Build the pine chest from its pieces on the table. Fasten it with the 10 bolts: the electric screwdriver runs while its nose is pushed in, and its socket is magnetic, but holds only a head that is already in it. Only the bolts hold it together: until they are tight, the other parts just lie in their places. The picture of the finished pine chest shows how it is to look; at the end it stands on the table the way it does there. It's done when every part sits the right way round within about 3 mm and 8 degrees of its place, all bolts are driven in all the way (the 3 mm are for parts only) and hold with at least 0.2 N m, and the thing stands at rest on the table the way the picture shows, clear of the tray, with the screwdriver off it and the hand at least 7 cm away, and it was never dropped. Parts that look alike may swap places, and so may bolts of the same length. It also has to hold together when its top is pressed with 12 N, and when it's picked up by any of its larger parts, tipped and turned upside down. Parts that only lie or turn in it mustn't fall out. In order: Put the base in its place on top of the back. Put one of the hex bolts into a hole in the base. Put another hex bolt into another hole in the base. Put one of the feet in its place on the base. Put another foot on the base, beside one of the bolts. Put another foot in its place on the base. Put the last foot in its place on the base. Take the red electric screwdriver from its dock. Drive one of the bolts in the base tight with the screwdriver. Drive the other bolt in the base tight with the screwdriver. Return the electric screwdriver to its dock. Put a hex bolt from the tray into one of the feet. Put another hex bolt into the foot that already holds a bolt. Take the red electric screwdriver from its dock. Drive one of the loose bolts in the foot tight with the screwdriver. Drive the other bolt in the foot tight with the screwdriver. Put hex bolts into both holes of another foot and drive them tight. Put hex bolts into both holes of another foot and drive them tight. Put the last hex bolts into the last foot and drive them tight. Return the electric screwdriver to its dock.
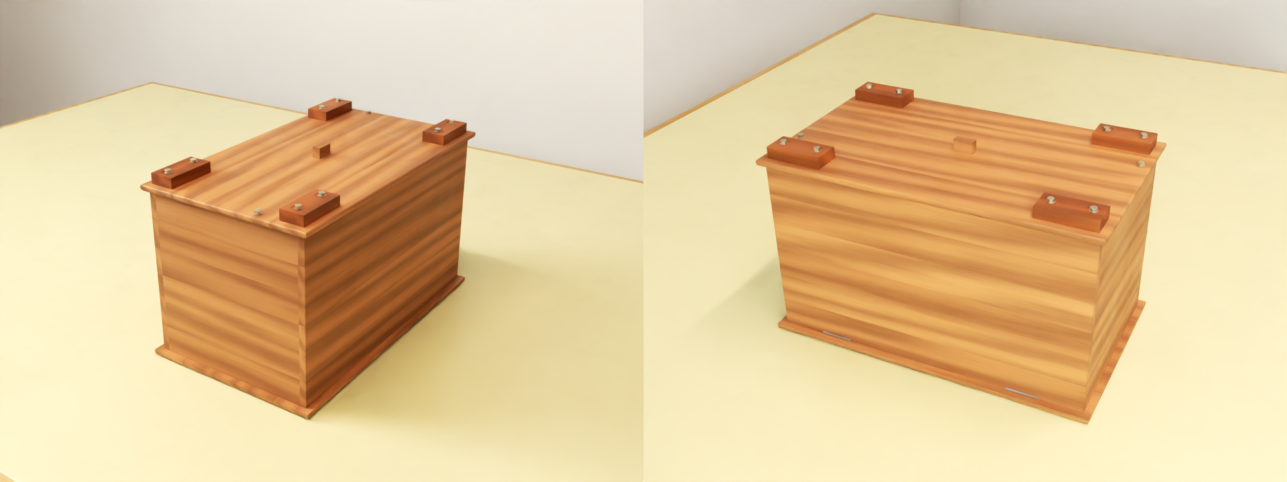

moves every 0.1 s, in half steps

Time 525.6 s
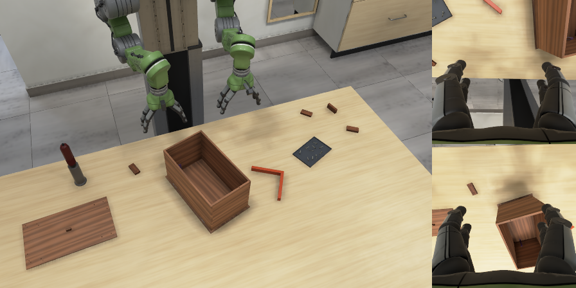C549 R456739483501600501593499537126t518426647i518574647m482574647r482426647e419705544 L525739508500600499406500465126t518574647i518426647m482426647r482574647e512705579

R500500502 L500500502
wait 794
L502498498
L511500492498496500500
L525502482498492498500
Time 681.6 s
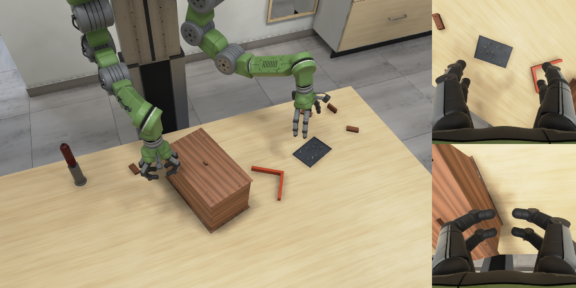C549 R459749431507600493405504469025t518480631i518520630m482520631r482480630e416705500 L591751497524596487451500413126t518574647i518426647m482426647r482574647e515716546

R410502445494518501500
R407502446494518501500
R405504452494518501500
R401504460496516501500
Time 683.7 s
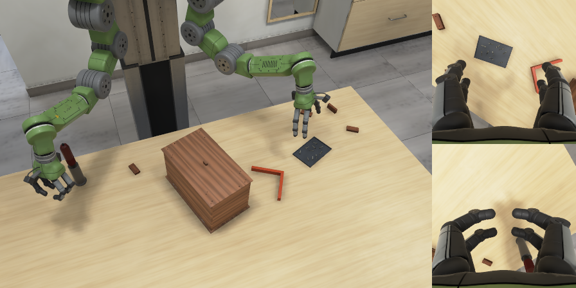C549 R372754412493597476405501531025t518480631i518520630m482520631r482480630e395712501 L591751497524596487451500413126t518574647i518426647m482426647r482574647e515716546

hold
hold
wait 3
B499504500
B496514500
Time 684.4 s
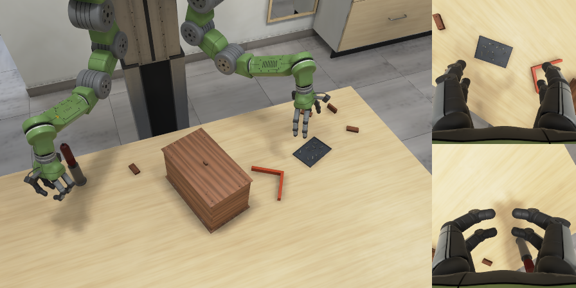C549 R372754412493597476405501531025t518480631i518520630m482520631r482480630e395711501 L591751498524596487451501413126t518574647i518426647m482426647r482574647e515716546

B492528500
B489541500
B486551500
B485555500
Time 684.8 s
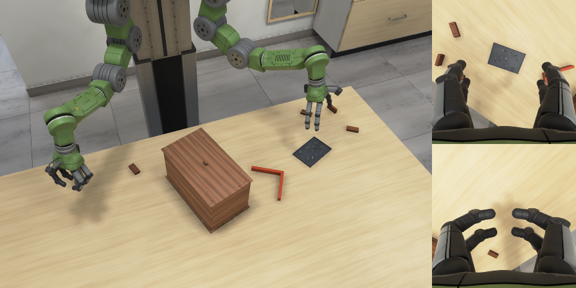C549 R385754421493597476405501531025t518480631i518520630m482520631r482480630e408711511 L603751507524596487451501413126t518574647i518426647m482426647r482574647e528716556

B485554500
B487549500
B489539499
B493527499
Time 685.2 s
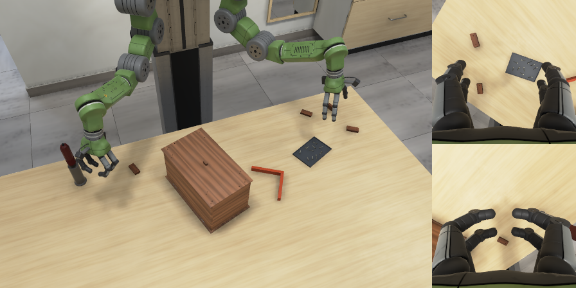C549 R404753436492597475405500531025t518480631i518520630m482520631r482480630e425711523 L623752521523596487451500413126t518574647i518426647m482426647r482574647e545716568

B497512500
hold
hold
hold
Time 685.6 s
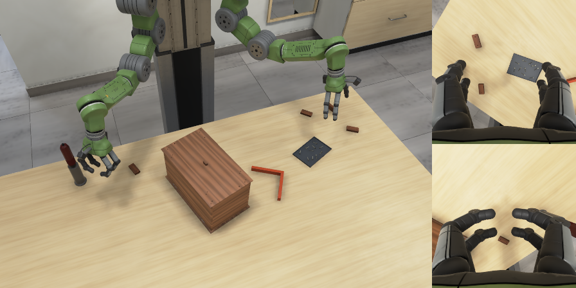C549 R404754436493597476405501531025t518480631i518520630m482520631r482480630e428712524 L623751521524596487451501413126t518574647i518426647m482426647r482574647e548716570

hold
hold
hold
hold
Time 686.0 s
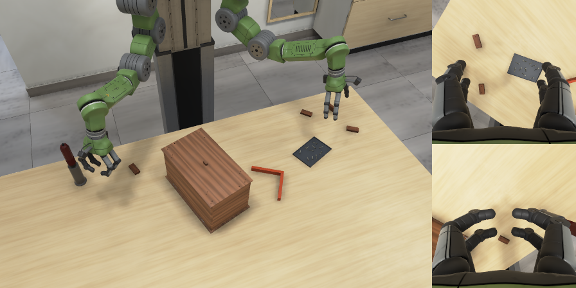C549 R405754436492597476405501531025t518480631i518520630m482520631r482480630e428712525 L624751522524596487451500413126t518574647i518426647m482426647r482574647e548716570

hold
hold
hold
hold
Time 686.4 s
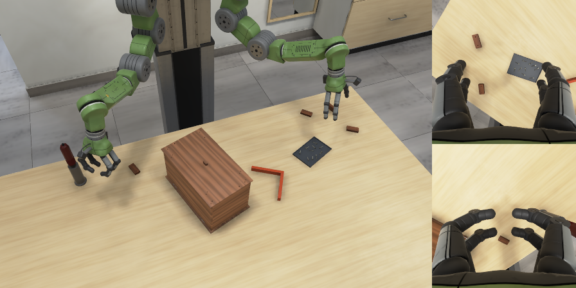C549 R405754436493597476405501531025t518480631i518520630m482520631r482480630e428712525 L623751521524596487451501413126t518574647i518426647m482426647r482574647e548716570

hold
hold
hold
R500506502 L500506502
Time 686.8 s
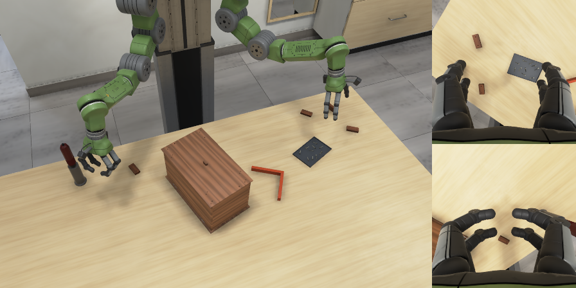C549 R405754436492597476405500531025t518480631i518520630m482520631r482480630e428711525 L624751521524596487451500413126t518574647i518426647m482426647r482574647e548716570

R500520502e500520500 L500520502e500520500
R500536502e500540498 L498536502e500540498
R500548502e500554498 L498550502e502554498
R498556500e500558498 L500556500e502560498
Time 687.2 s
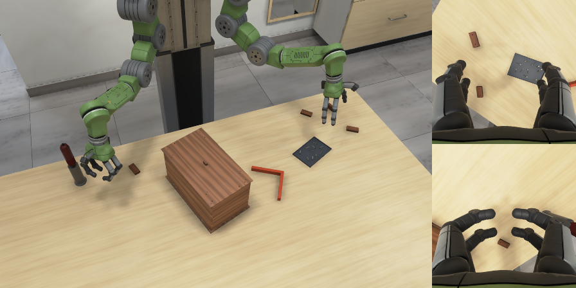C549 R405763436492597476405501531025t518480631i518520630m482520631r482480630e428719525 L623760521524596487451500413126t518574647i518426647m482426647r482574647e548723570

R498560502e500562498 L500560502e502562498
R500558502e500560500 L500556502e500558500
R500548502e500552500 L500548502e500550500
R500536502 L500536502
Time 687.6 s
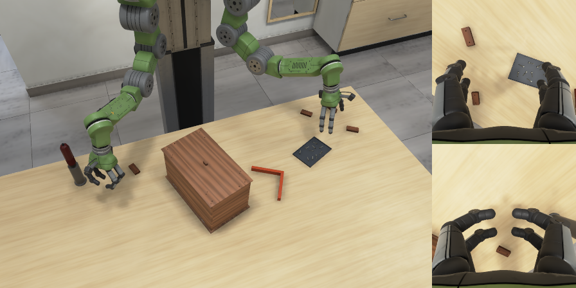C549 R405774436492597476405501531025t518480631i518520630m482520631r482480630e428731525 L624772521524596487451501413126t518574647i518426647m482426647r482574647e548735570

R500520502e500522500 L500520502e500522500
L500506502
hold
hold
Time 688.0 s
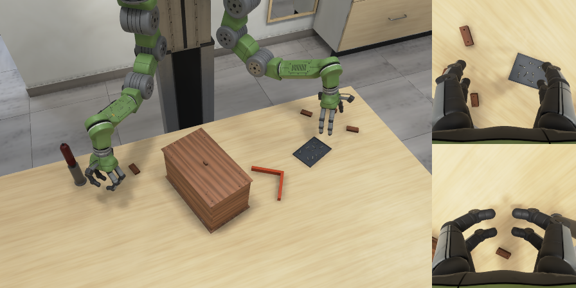C549 R405776436492597476405501531025t518480631i518520630m482520631r482480630e428733525 L624773521524596487451500413126t518574647i518426647m482426647r482574647e548738570

hold
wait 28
L501496504500498498500
L509490510503494494500
L523484522506488489500t500498500i500501500m500501500r500499500
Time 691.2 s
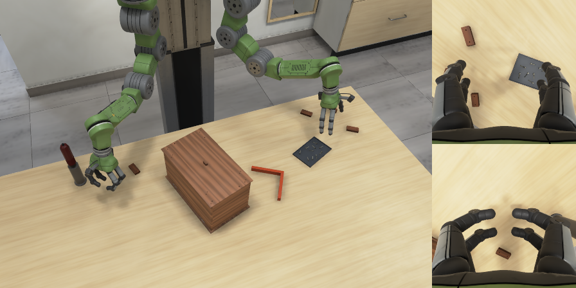C549 R405776436492597476405501531025t518480631i518520630m482520631r482480630e428733525 L624773522526596488453502412126t518574647i518426647m482426647r482574647e548738570

L539482535509480479500t500492503i500511504m500511504r500489504
L557484546513472468500t500484504i500524506m500524506r500476506
L574488555513466456500t500475505i500539505m500539505r500461505
L583486552511464447500t500480502i500532502m500532502r500468502
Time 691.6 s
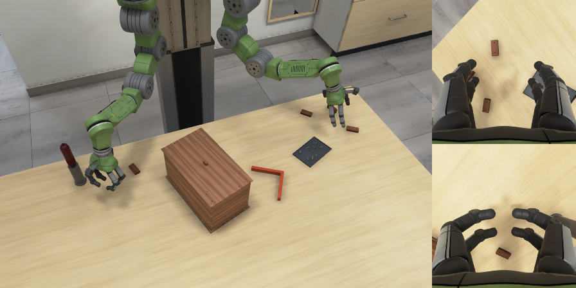C549 R405776436493597476405501531025t518480631i518520630m482520631r482480630e428733525 L636769531546589502472517406091t518557651i518449652m482449652r482551652e547740570

L586480542504468438500t500481500i500530497m500530497r500470497
L583470524497478431500t500491498i500512497m500512497r500488497
L575462502490488427500t500484495i500519491m500519491r500481491
L561454475481498428500t500484493i500512491m500512491r500488491
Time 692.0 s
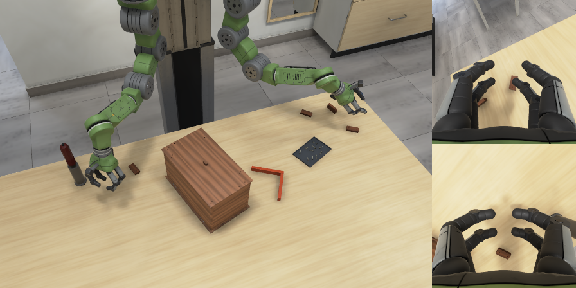C549 R405776436492597476405501531025t518480631i518520630m482520631r482480630e428733525 L652764537575565512496523403047t518539650i518475650m482475650r482525650e544746572

L546446453477510431500t500478491i500519488m500519488r500481488
L529444434472522439500t500490495i500504496m500504496r500496496
L515446421470532448500t500514499i500484493m500484493r500516493
L500452415468538458500t500510494i500480493m500480493r500520493
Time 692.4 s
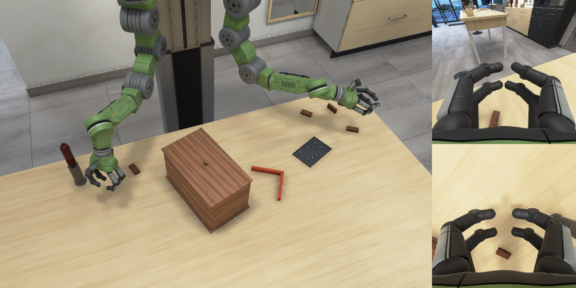C549 R405776436492597476405501531025t518480631i518520630m482520631r482480630e428733525 L662751523597523493492504400020t518523642i518487638m482487638r482513638e541751573

L484460410471542467500t500505489i500485492m500485492r500515492
L472472408474544475500t500494490i500497496m500497496r500503496
L464480411474546484500t500494493
L457488414477546490500t500509502i500505500m500505500r500495500
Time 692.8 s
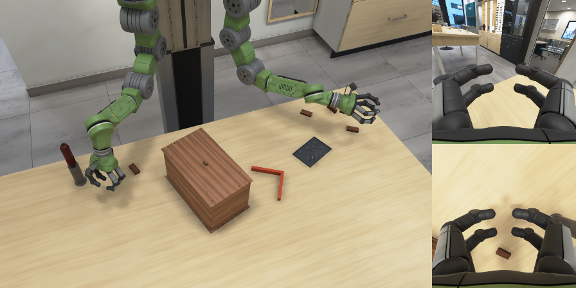C549 R405776436492597476405501531025t518480631i518520630m482520631r482480630e428733525 L658745506594503467467490406034t518525632i518475631m482475631r482525631e539753574

L454494420483544493500t500505500i500505500m500505500r500495500
L458498432486538498500t500497499i500505500m500505500r500495500
L467500454490526500500t500491498i500505500m500505500r500495500e500454500
Re500500500 L475500469494518501500t500492499
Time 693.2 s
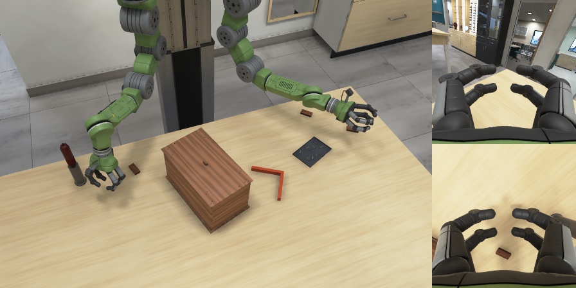C549 R405776436492597476405500531025t518480631i518520630m482520631r482480630e428733525 L649744490581495441442481421027t518524631i518481631m482481631r482519631e538748575

L476502474496516501500t500495500e505408497
Re500508500 L477506478496516501500t500496500
L470504471496520501500t500496500i500503500m500503500r500497500
L455512454497530508500t500495500
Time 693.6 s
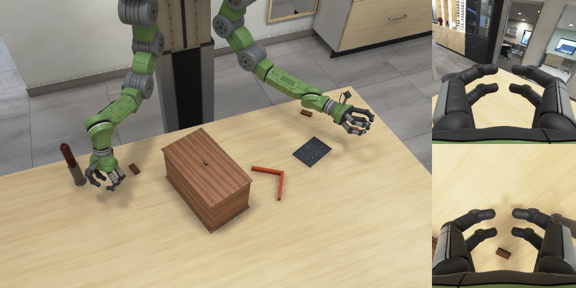C549 R405776436493597476405501531025t518480631i518520630m482520631r482480630e428733525 L644744484573494432433478429019t518518631i518484631m482484631r482516631e539732574

L439514441498538512500t500495500i500503500m500503500r500497500e512450490
L425524439499544516500t500498498i500504498m500504498r500496498e508466491
Re500502500 L418532444501544518500t500495496i500510495m500510495r500490495e507478493
L417538450506544523500t500492495i500514492m500514492r500486492e507482493
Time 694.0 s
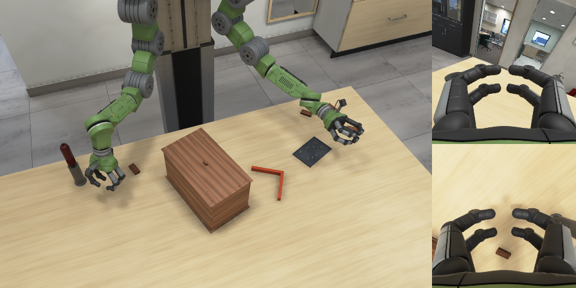C549 R405776436492597476405500531025t518480631i518520630m482520631r482480630e428733525 L631748473555499416420471448010t518514630i518488630m482488630r482512630e541724572

L418544458512544526500t500494497i500509495m500509495r500491495e507488493
L418548466516542527500t500503503i500493504m500493504r500507504e508490491
L419558477521538530500e507496493
L421560489527536531500e505498495
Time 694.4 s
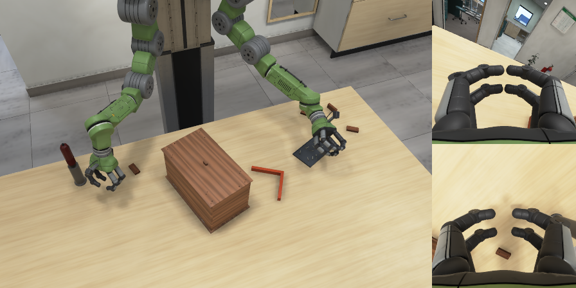C549 R405776436492597476405500531025t518480631i518520630m482520631r482480630e428733525 L611760464523517404414457472005t518512630i518490629m482489629r482511629e542723571

L423562500533532532500e505498495
L427566510541528533500e505498493
L436568520549522532500e508498489
L450570532556514531500e508498487
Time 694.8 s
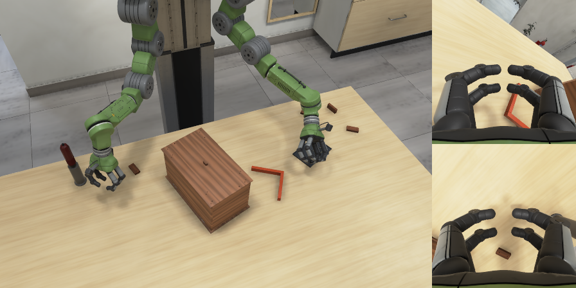C549 R405776436493597476405501531025t518480631i518520630m482520631r482480630e428733525 L595775466497546411420446474009t518513630i518488630m482487630r482513630e542722570

L466568547562506528500e510500486
L484562560569496522500e511500484
L505548570571484514500e511502482
Re500494500 L526532575570474505500e511502482
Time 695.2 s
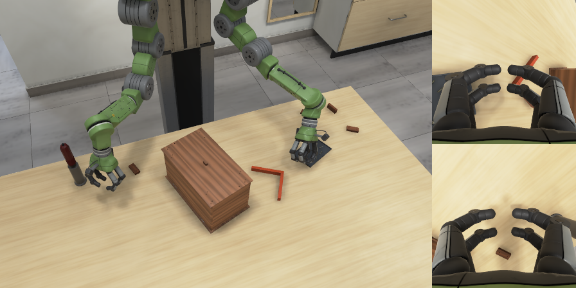C549 R405776436492597476405500531025t518480631i518520630m482520631r482480630e428735524 L590789478489580440430451448009t518513630i518487630m482487630r482513631e543723568

L544520578565466497500e514508478
L561506573559460487500e514506476
Re500498500 L566506566552458482500
L565504549540462480500e519494473
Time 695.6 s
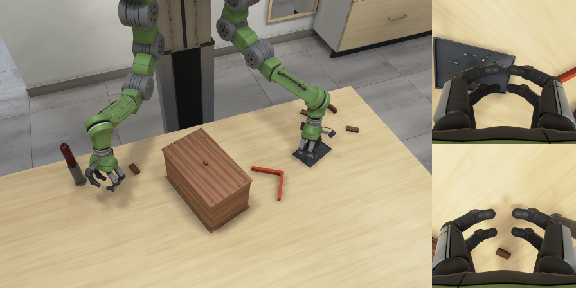C549 R405776436492597476405501531025t518480631i518520630m482520631r482480630e428734525 L600793492503596473445479419009t518513630i518487630m482487631r482513631e546723564

L553508535527470482500
L533514522516480488500
L519508507507490493500
L508506503
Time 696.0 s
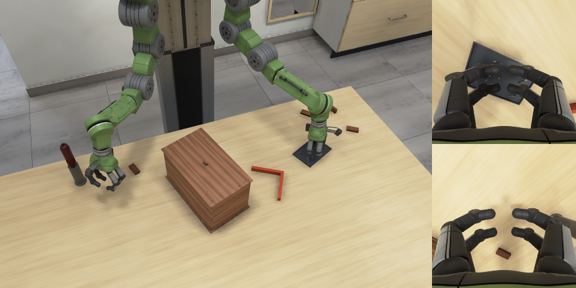C549 R405776436492597476405500531025t518480631i518520630m482520631r482480630e428734525 L610795499515599493460499408009t518513630i518487630m482487631r482513631e548723560

hold
L502498502500500498500
hold
hold
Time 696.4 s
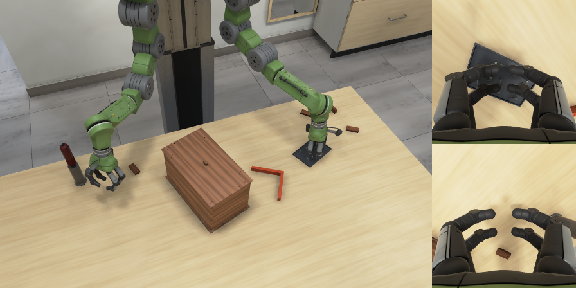C549 R405776436492597476405501531025t518480631i518520630m482520631r482480630e428734525 L610796499516598493460500408009t518513630i518487630m482487631r482513631e549723560

hold
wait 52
L500500502500498500500
L499504506500492500500
L498510510500488500500
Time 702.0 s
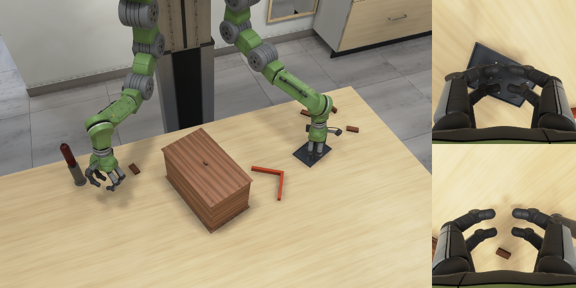C549 R405776436492597476405501531025t518480631i518520630m482520631r482480630e428734525 L610796500517598494464500407009t518513630i518487630m482487631r482513631e549723560

L500518514498486500500
L500522514498488500500
L499522508500492500500
L499516504
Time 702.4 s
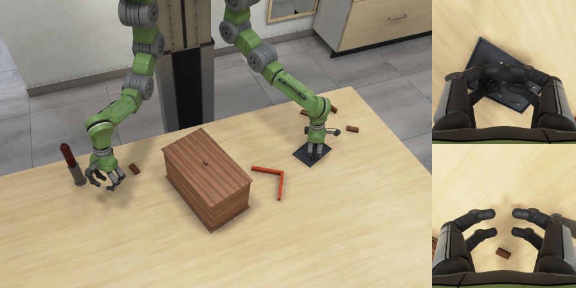C549 R405776436493597476405501531025t518480631i518520630m482520631r482480630e428734525 L610801502517598495471500404009t518513630i518487630m482487631r482513631e548725561

L500512500
L500510500
hold
L500506502t500499500
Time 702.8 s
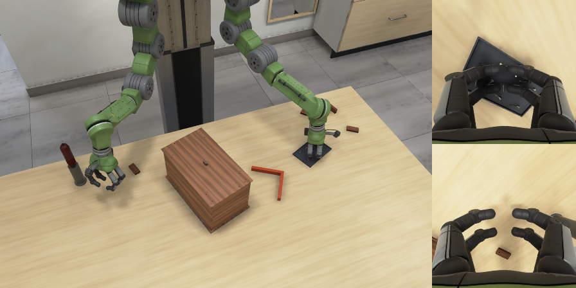C549 R405776436493597476405501531025t518480631i518520630m482520631r482480630e428734525 L610802501517598495471500404009t518513630i518487630m482487630r482512630e549725560

Lt500497499i500503499m500503499r500497499
Lt500495498i500506497m500505498r500495498
Lt500495497i500507496m500507497r500493497
L497504504t500496498i500506497m500506498r500494498
Lt500497499i500504499m500504499r500496499
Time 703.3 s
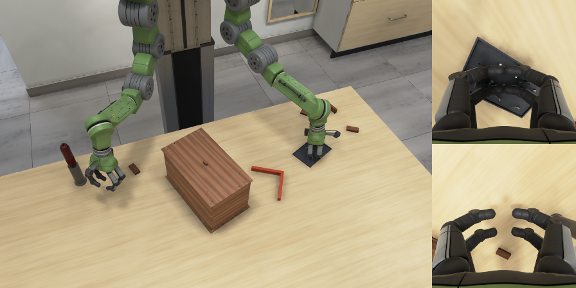C549 R405776436492597476405501531025t518480631i518520630m482520631r482480630e428734524 L610802501517598495471500404000t518507628i518494627m482493627r482507627e549725560

Lt500499501i500501501m500501501r500499501
Lt500498499i500503499m500503499r500497499
Lt500498499
Lr500496499
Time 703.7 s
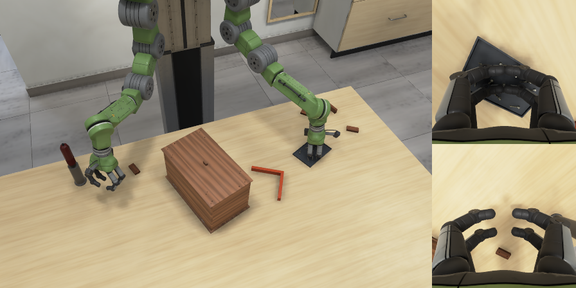C549 R405776436493597476405501531025t518480631i518520630m482520631r482480630e428734525 L610802501517598495471500404000t518507629i518494628m482493628r482507628e549725560

Lt500499500i500501500m500501500r500499500
Lt500498499i500503499m500503499r500497499
hold
Li500503498r500496499
hold
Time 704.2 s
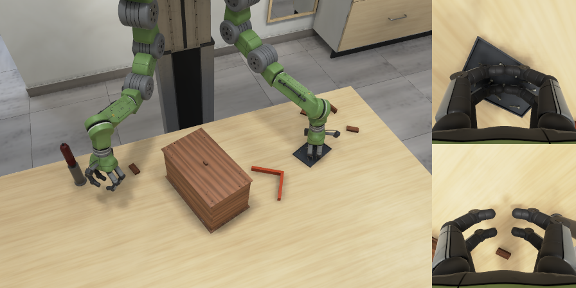C549 R405776436493597476405501531025t518480631i518520630m482520631r482480630e428734525 L610802501517598495471500404000t518507629i518494628m482493628r482507628e549725560

hold
hold
Lm500504498
hold
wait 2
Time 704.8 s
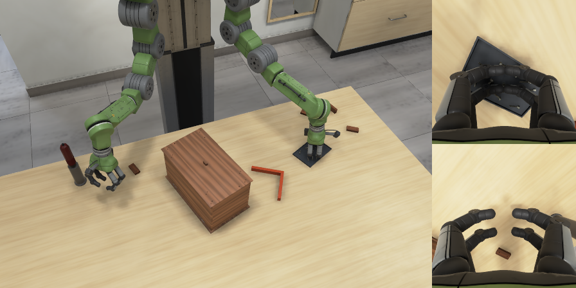C549 R405776436493597476405501531025t518480631i518520630m482520631r482480630e428734525 L610802501517598495471500404000t518507629i518494628m482493628r482507628e549725560

Le505476497
Re500500500
Le502488498
hold
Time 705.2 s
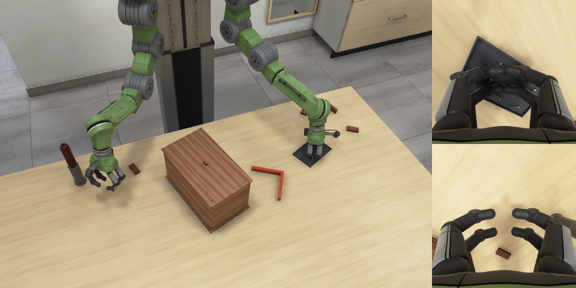C549 R405776436493597476405501531025t518480631i518520630m482520631r482480630e428734525 L610802501517598495471500404000t518507629i518494628m482492628r482507628e549723560

L500500502t500499499i500501499m500503499r500498499
L500490502i500501500m500502500r500499500
L500480502t500500499i500501500m500501500
L500474502t500501500i500500501r500500499
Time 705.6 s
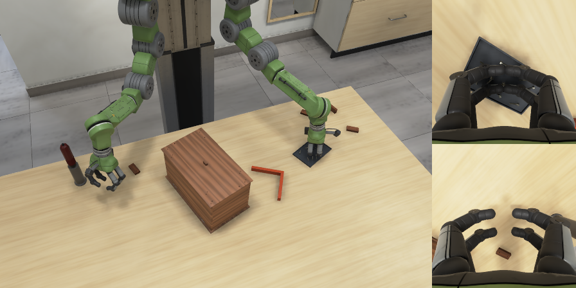C549 R405776436492597476405500531025t518480631i518520630m482520631r482480630e428734525 L610800501517598495471500404000t518507629i518494628m482493628r482507629e549721560

L500478502t500498500i500501500m500502500r500498500
Lt500498500r500499500
Lt500498500m500501500
R500500502 Li500502500m500502500r500498500
hold
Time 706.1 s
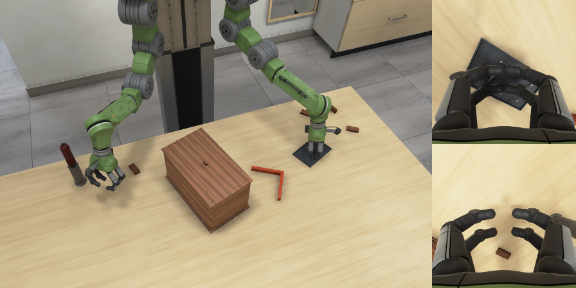C549 R405776436493597476405501531025t518480631i518520630m482520631r482480630e428734525 L610798501517598495471500404000t518507629i518493629m482493629r482507629e548721560

L500498502
Lr500498499
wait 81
L496492499500504500500
L492484497500510500500
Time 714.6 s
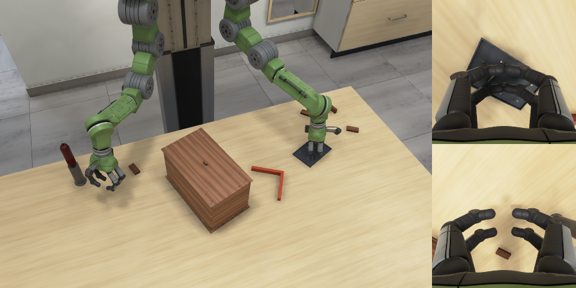C549 R405776436492597476405501531025t518480631i518520630m482520631r482480630e428734525 L610798501517598495470500405000t518507630i518494629m482493630r482507630e548720560

L486476490500520500500
L479470482498532500500
L470464475500546500500
L459460467500556500500
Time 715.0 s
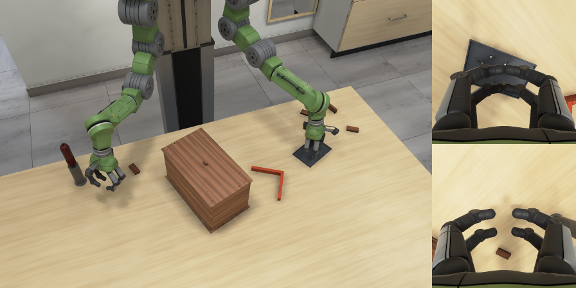C549 R405776436492597476405501531025t518480631i518520630m482520631r482480630e428734525 L605792498516598491449500414000t518507630i518494629m482493630r482507630e546719561

L452454458500562500500
L445452451500564502500
L440450446500562502500
L436450443500560502500
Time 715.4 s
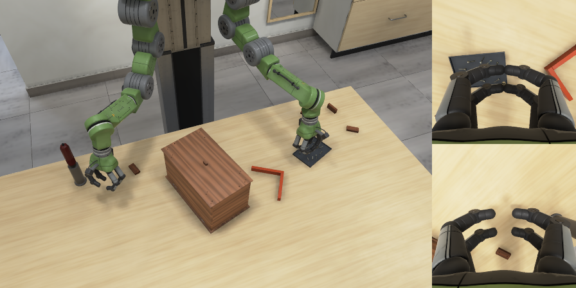C549 R405776436492597476405501531025t518480631i518520630m482520631r482480630e428734525 L594782487510598485417500445000t518507630i518494629m482493630r482507630e543717560

L437452441500558502500
L437450441500556502500
L433450440498556500500
R500498502 L431450440492554501500
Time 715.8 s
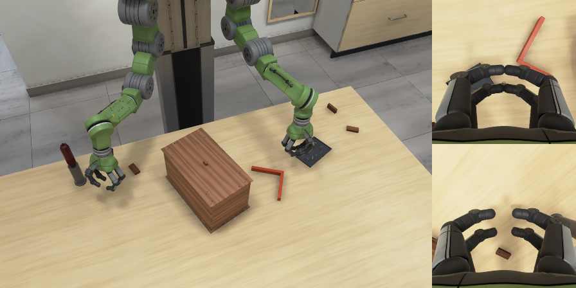C549 R405776436492597476405500531025t518480631i518520630m482520631r482480630e428734525 L582773476504598482402500478000t518507630i518494629m482493630r482507630e542713554

L431452440486552502500
L433454440477550502500
L432456442469550505500
L432458444464550510500
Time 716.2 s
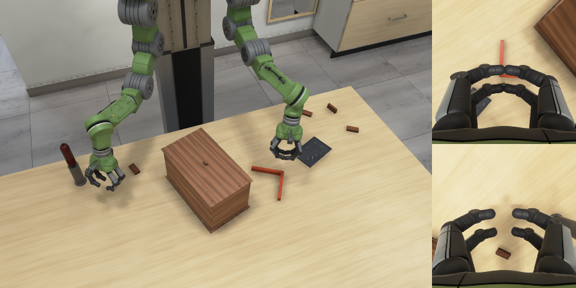C549 R405776436493597476405501531025t518480631i518520630m482520631r482480630e428734525 L567764463495596471401500516000t518507630i518494629m482493630r482507630e540712552

L434458445461544514500
L436460443461536516500
L434460443459526518500
L434460443458516520500
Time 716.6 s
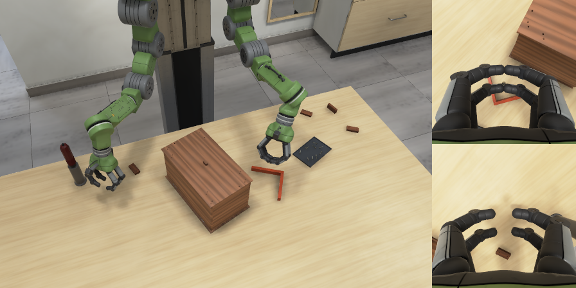C549 R405776436493597476405501531025t518480631i518520630m482520631r482480630e428734525 L550754449473581448411500546000t518507630i518494629m482493630r482507630e539714552

L432462442456506523500
L433466440453502527500
L434474443451500528500
L438480445446498530500
